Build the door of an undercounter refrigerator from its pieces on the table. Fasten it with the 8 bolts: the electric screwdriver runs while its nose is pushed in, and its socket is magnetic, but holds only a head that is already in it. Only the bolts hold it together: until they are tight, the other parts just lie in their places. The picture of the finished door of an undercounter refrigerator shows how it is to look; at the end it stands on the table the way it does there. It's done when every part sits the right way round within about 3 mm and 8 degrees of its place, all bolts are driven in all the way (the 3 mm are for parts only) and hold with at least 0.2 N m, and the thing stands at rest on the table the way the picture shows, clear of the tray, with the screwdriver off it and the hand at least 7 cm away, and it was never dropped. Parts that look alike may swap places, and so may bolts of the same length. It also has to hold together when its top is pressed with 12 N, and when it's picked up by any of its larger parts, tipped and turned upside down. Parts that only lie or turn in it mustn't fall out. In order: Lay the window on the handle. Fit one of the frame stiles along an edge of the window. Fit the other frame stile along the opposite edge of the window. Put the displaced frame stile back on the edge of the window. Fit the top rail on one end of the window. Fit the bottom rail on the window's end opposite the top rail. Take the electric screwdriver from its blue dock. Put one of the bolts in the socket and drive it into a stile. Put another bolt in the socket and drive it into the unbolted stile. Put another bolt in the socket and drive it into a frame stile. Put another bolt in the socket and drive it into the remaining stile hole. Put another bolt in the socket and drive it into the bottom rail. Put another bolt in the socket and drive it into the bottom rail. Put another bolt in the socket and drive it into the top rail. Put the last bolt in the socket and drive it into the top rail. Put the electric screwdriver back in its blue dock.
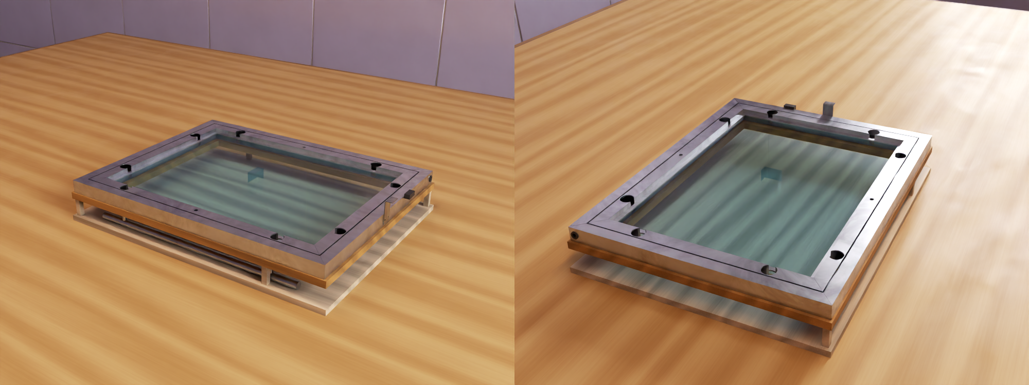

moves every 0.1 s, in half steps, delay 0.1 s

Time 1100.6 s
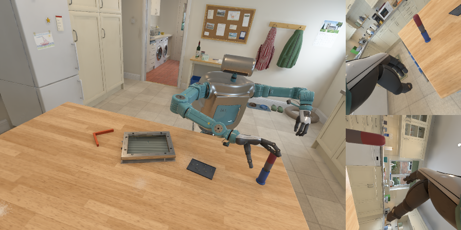C529 R612618392544534417582447522096t515488623i521605624m504606626e519607475 L706637472500600499520501598030t515476624i524430625m507431625e749603555

R556460584449454512500
R544472573452460515500e503494497
R532480565455466517500
R524490553459472515500e504498499
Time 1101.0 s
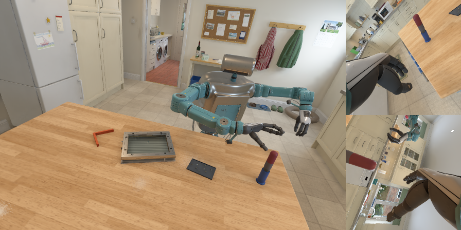C529 R623610410567511427572470562096t515488623i521605624m504606626e520606475 L706638472500600499520501598030t515476624i524430625m507431625e749604554

R518494544464476513500
R513500536471480513500e504498499
R510502526476486511500
R506502517484490508500
